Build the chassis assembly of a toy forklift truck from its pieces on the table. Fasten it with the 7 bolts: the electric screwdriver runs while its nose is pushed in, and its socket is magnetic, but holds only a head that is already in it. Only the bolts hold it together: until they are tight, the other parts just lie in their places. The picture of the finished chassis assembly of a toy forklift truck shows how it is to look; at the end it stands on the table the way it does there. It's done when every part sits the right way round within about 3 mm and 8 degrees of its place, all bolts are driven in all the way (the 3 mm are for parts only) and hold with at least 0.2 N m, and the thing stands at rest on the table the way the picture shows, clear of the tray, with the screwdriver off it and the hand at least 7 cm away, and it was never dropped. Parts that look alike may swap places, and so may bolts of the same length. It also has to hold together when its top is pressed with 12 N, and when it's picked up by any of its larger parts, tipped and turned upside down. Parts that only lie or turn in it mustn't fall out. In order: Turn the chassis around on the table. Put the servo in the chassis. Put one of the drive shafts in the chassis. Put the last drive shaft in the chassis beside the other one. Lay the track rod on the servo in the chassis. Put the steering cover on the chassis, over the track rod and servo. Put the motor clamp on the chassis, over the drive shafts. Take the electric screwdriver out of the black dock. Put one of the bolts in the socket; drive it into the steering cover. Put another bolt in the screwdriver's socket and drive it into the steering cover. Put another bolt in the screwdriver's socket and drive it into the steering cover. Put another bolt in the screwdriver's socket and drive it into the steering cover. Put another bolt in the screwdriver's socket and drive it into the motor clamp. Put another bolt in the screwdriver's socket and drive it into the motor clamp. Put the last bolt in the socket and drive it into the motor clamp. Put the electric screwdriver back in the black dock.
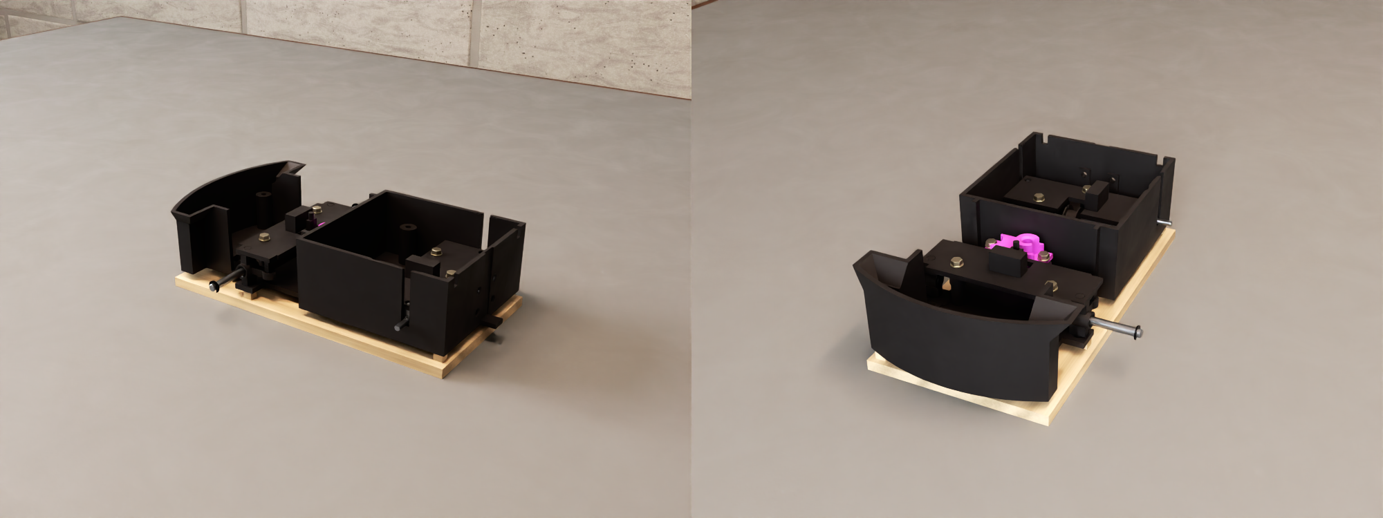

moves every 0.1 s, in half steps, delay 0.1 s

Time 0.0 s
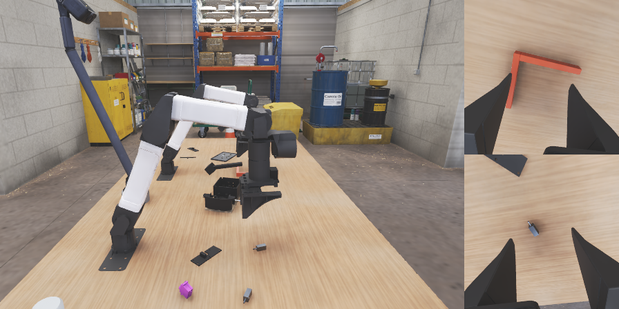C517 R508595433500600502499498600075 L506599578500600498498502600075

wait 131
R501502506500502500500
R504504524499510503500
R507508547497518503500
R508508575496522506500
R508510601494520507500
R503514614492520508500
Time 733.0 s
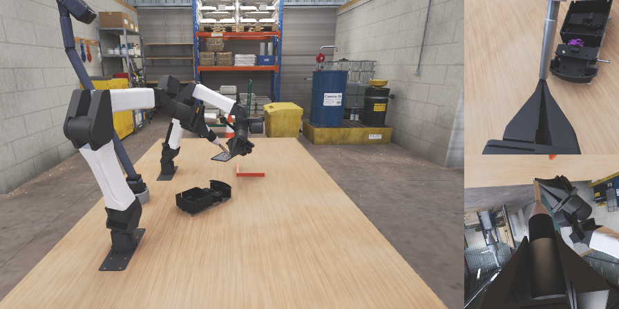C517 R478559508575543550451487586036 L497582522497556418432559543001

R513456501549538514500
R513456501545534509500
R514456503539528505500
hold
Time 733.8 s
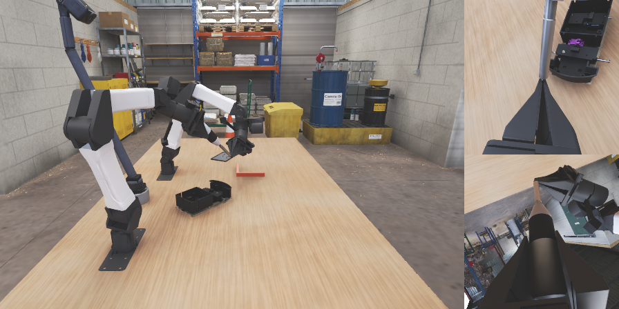C517 R478559507579544543469468589036 L497582522497557418432559543002

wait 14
R513454505
R514444507519506490500 L491486495494502501500
R513434510522504486500 L497494499497502499515
R513432510522502486500 L500496500499500498510
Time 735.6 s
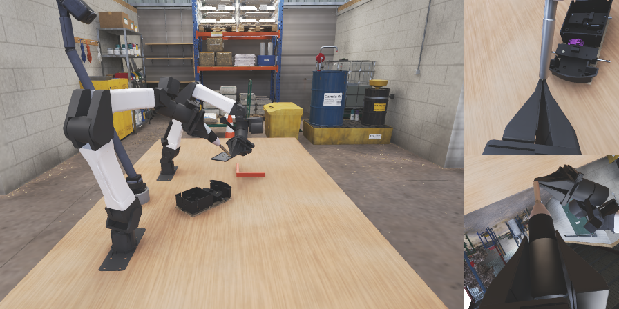C517 R478559507579544543469467589036 L497582522497557418432559543004

hold
hold
hold
L497494508498504501500
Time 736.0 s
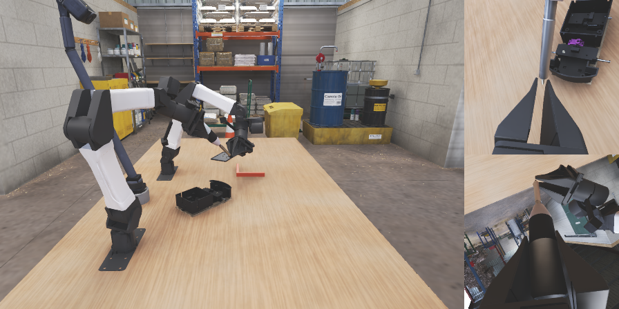C517 R478559507579544543469468589036 L497582523497557418432559543012

L496490517497504503500
L504486531
R514432512 L517484541497500503500
L520486537
L513494525495498504500
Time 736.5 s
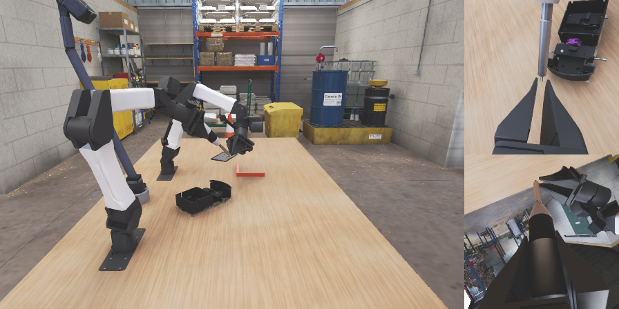C517 R478559507579544543469468589036 L498581526497557418432559544012

hold
hold
hold
hold
hold
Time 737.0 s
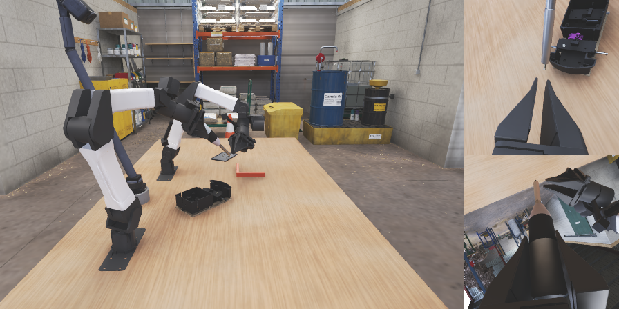C517 R478559507579544543469468589036 L499580529498557418432559543012

hold
hold
hold
hold
hold
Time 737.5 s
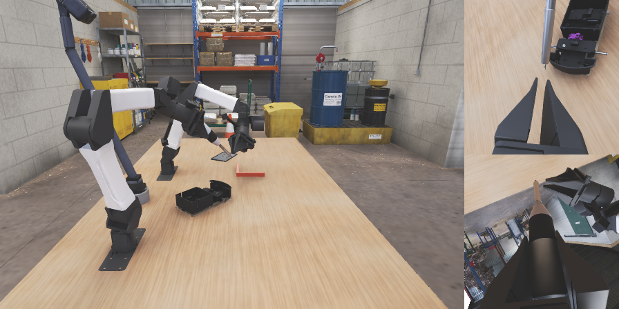C517 R478559507579544543469468589036 L499580529498557418432559543012

hold
hold
hold
hold
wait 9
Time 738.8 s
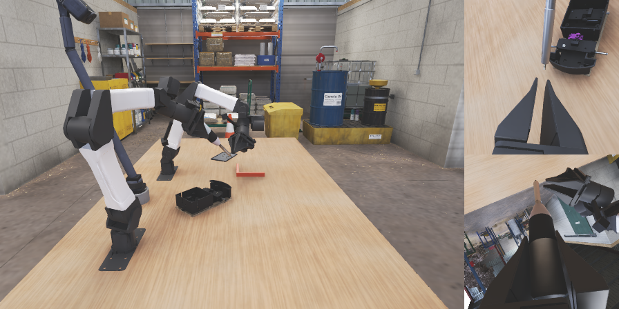C517 R478559507579544543469468589036 L499580529498557418432559543012

hold
hold
hold
hold
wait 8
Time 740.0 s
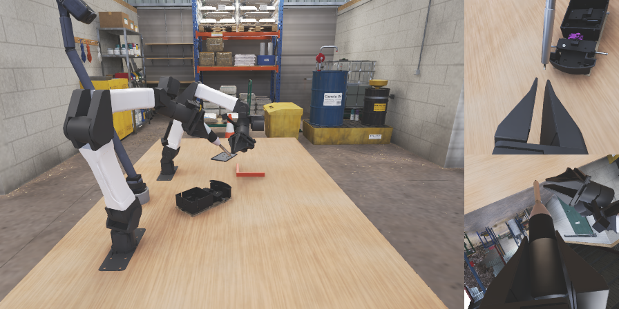C517 R478559507579544543469468589036 L499580529498557418432559543012

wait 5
R511432511
R501430508519496488500
R486430504513490490500
R486440502503484492500
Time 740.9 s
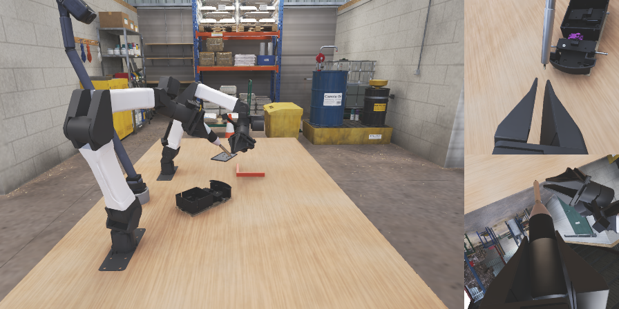C517 R478559507579544543469468589036 L499580529498557418432559543012

R489454500494478496500
R494458502488474498500
R500464504485470500500
R504474505481468502500
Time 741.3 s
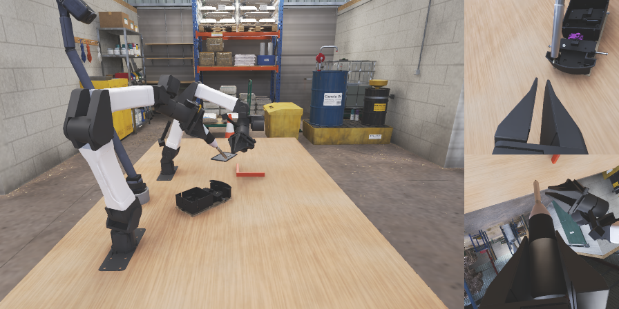C517 R476559505573551546460476589036 L499580529498557418432559543012

R503484507477464503500
R499492507476462504500
R494492507476458506500 L499500498495502504500
R492488508478458505500 L492502492492512486500
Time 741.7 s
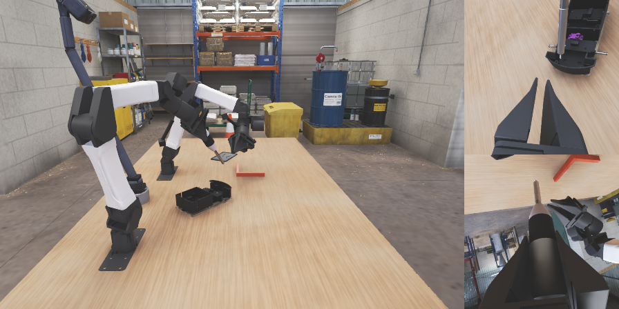C517 R476563504563562547449488585036 L499580529498557418432559543012

R492484508479456507500 L484506483488526462497
R492484506482454508500 L471518473485540443500
R491484504484454509500 L458530463481550430497
R489486500485454511500 L449538456481558424500
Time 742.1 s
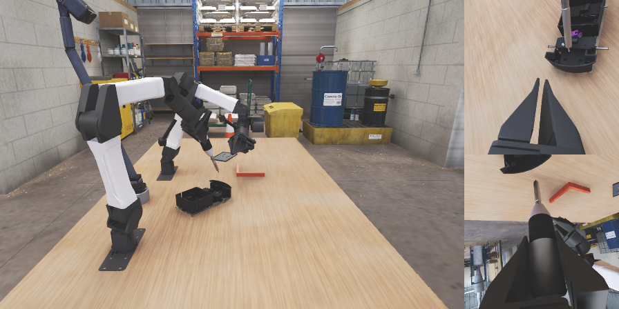C517 R474565504552571547437494577036 L497582527497555417443568547004

R488488498486454513500 L446538455476562419497
R492486501489456511500 L444536456473562416500
R498484505493460509500 L445536458471562417500
R501480508497466508500 L442538460472558423500
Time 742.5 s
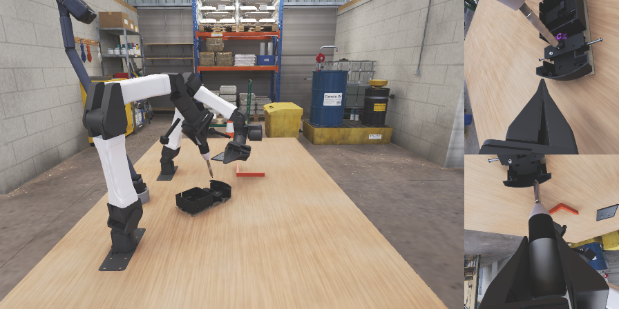C517 R472568501535581547423496564036 L488591520488550414483584552000

R505476511502474504500 L442536461472554429500
L447530468475546441500
L459520476479536455500
L474506485481524467500
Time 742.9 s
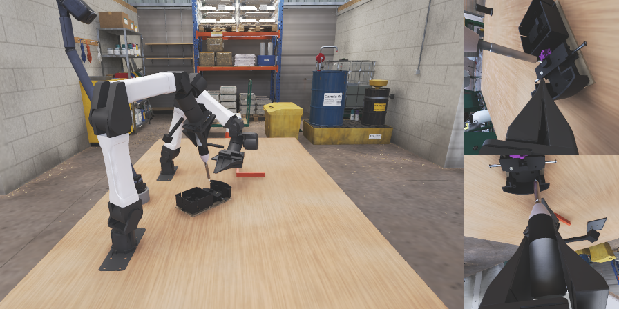C517 R472568501528584546419496558036 L480598516480547414510588546000

R509472516509494496500
L493490494488510481500
hold
hold
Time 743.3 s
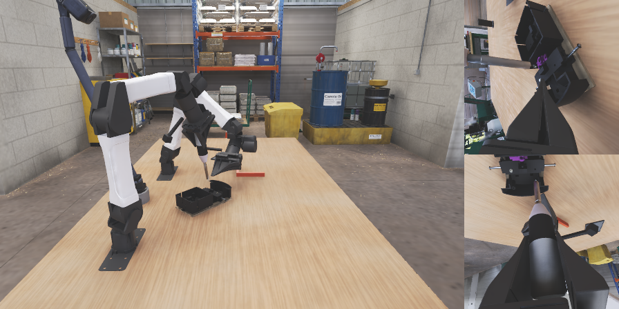C517 R472568501527585546418495557036 L478600515478546414520589542000

hold
hold
hold
hold
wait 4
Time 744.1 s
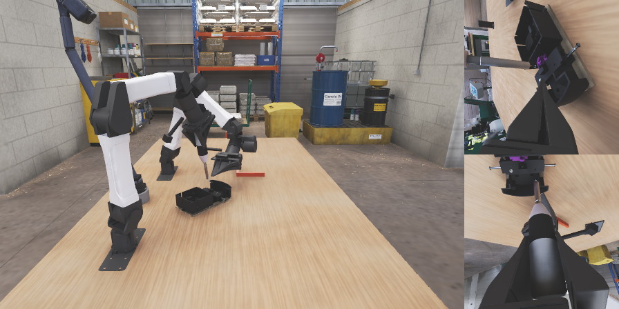C517 R472568501527585546418495557036 L478600516478546414522588541000

hold
hold
hold
hold
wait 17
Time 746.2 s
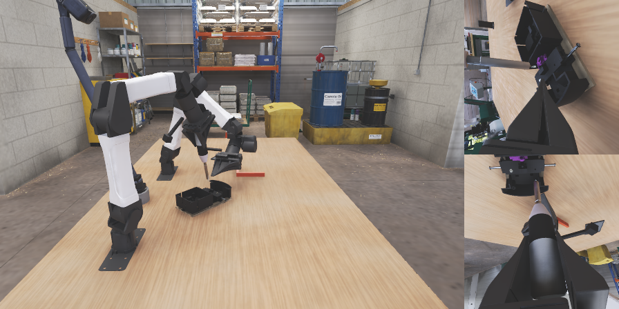C517 R472568501527585546418495557036 L478600516478546414522588541000

hold
hold
hold
hold
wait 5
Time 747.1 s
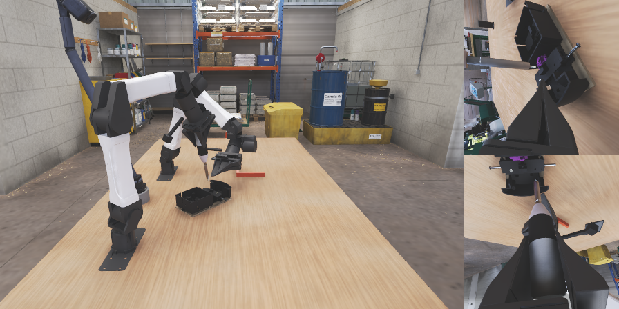C517 R472568501527585546418495557036 L478600516478546414522588541000

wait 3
R512470519515496494500 L498492494495502493500
R512464528522498491500 L503512497500500496500
R511460532528500488500 L507530497505498496500
R512468534528502488500 L506538498506498498500
R511480532 L503544497
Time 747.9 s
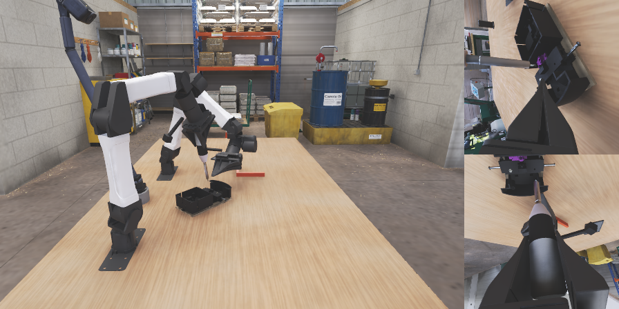C517 R472568501526584546418495557036 L478601515478546414523588541000

R507486527 L499548498509498501500
R506486524524502490500 L498552501512498502500
R508480523524502490500 L497560503515498500500
R510474524524500490500 L498568510521498498500
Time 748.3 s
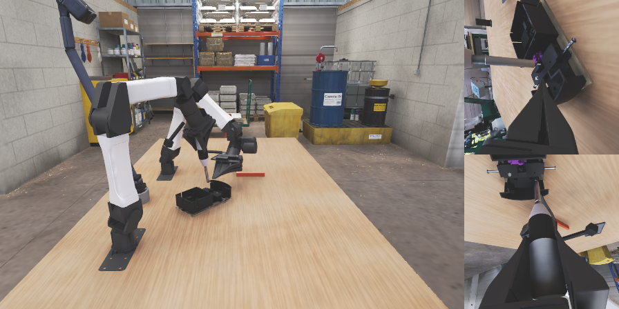C517 R471573502526585546418494557036 L479604515480547414524588542000

R511468526 L501574513525498498500
R510464524524500490500 L503580516528498495500
R508460525 L504588520532498493500
L506592524534498492500
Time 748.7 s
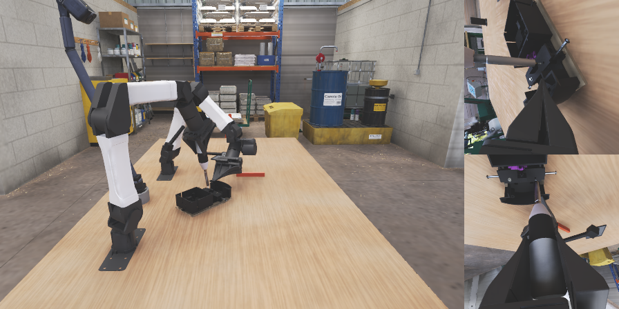C517 R472575502526585546418494557036 L479606516480549415523587544000

L504592524
R508456523
hold
hold
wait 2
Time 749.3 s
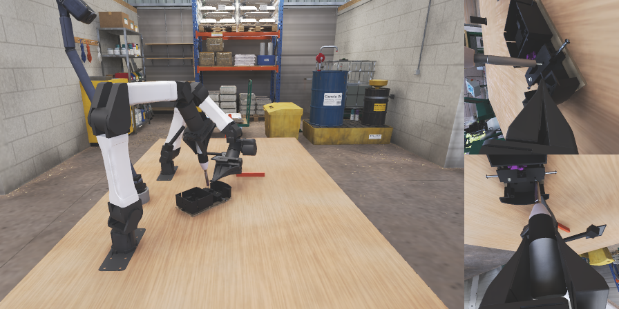C517 R472575502526585546418494557036 L479607516480549415522587545000

hold
hold
hold
hold
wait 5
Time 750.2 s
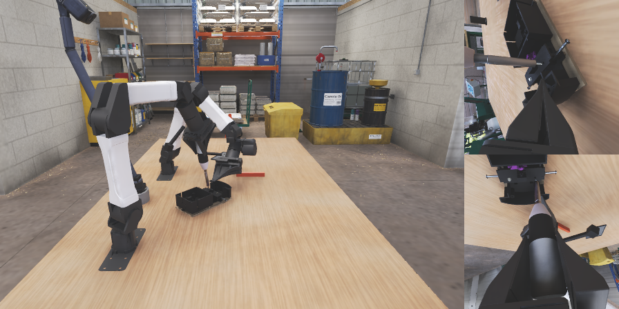C517 R472575502526585546418494557036 L479607516480549415522587545000

hold
hold
hold
hold
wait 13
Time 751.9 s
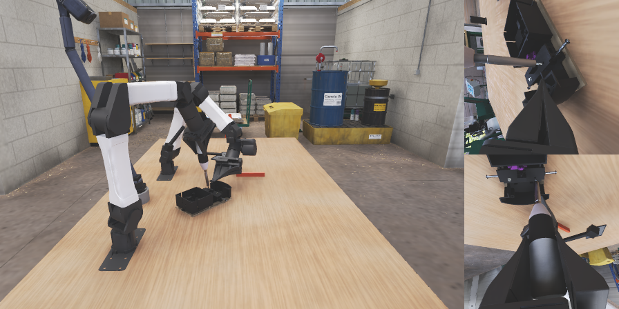C517 R472575502526585546418494557036 L479607516480549415522587545000

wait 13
R509464522520500491500
R515478524514500492500
R516490522508500494500
R511498515504500498500
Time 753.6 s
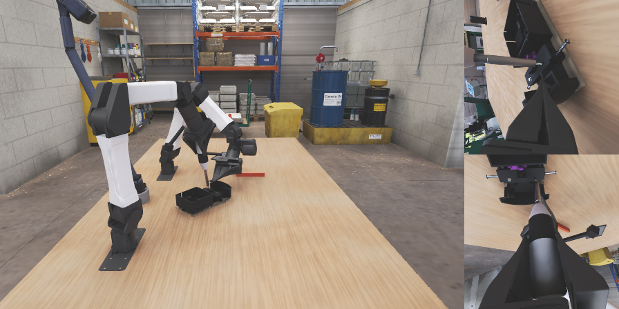C517 R472576502526585546418494557036 L479607516480549415522587545000

R505504507498500501500
R498510494493500505500
R492508486492500506500
R490504482492502506500
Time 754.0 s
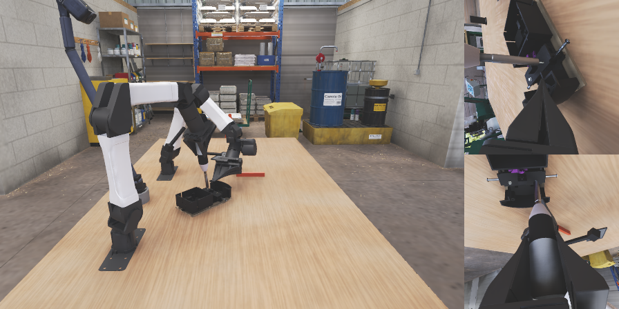C517 R472577502525586544418495557036 L479607516480549415522587545000

R489504479490502507500
R486504473488502507500
R484504472486502508500
hold
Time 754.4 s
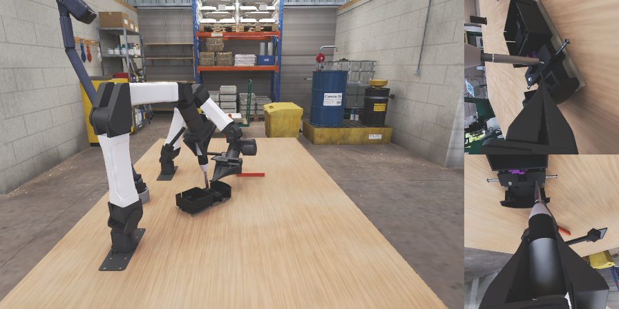C517 R472577501525586544418495557036 L479607516480549415522587545000

R484504472
hold
hold
hold
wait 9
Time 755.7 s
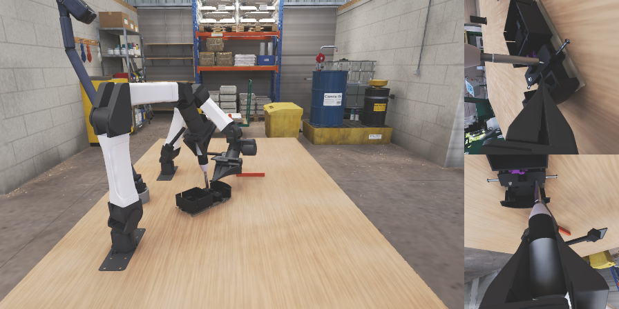C517 R472577501525586544418495557036 L479607516480549415522587545000

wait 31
R481508471484500509500
R479512470481500512500
R479512472479500513500
R482510477480498515500
R486508482480498515500
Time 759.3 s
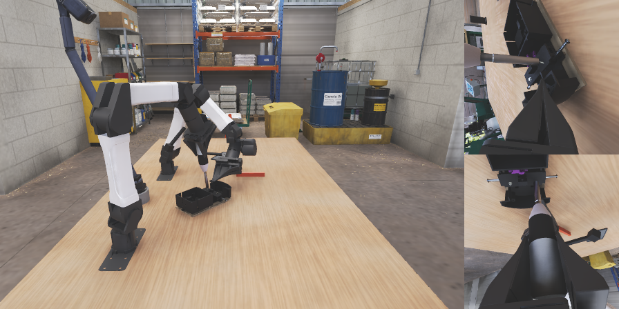C517 R472577501525587543418495557036 L479607516480549415522587545000

R487508486480498515500
R489508489481498517500
R490506491483496516500
R492502492484496513500
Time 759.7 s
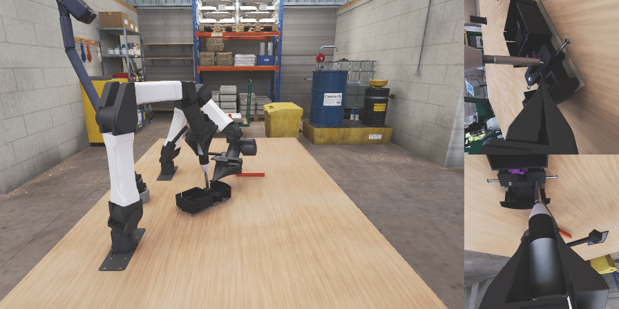C517 R473578503523589540418495557036 L479607516480549415522587545000

R493500494486496513500
R497500497488496512500
R500498500488496512500
R502502499488496512500
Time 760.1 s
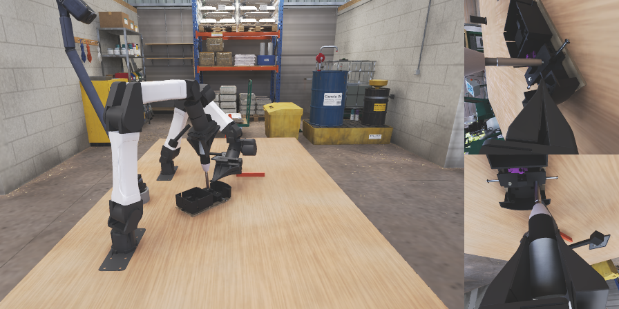C517 R474577505520591537418495557036 L479607516480549415522587545000

R501506497488496512500
R497514493486498513500
R492524486485498515500
R486536478479498518500
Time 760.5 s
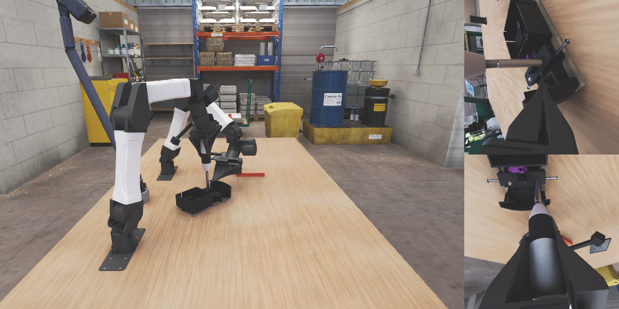C517 R475577506518592534418495557036 L479607516480549415522587545000

R480548467476498521500
R477558460471498523500
R472564453470498526500
R472568453
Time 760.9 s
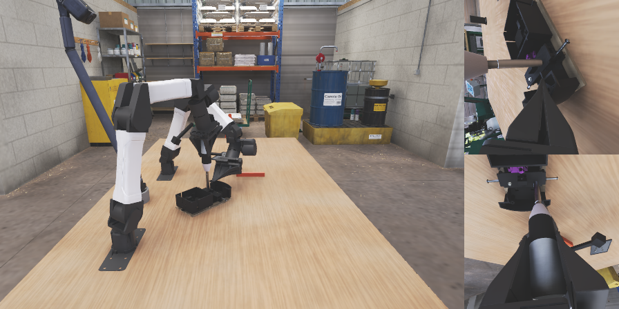C517 R475578506517593533418495557036 L479607516480549415522587545000

R472566455471498523500
R473562457474498522500
R474558459
R476556458476498519500
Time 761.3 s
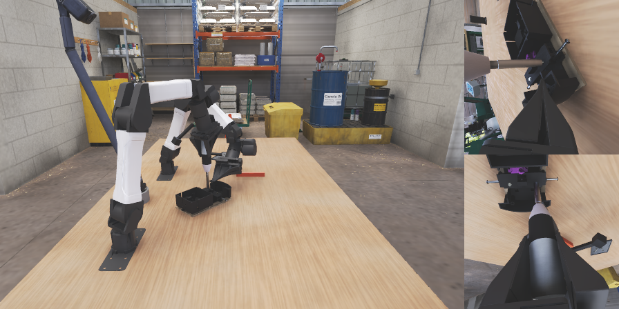C517 R475579506517593533418495557036 L479607516480549415522587545000

R476554458
R476552458476498519500
hold
R475550456
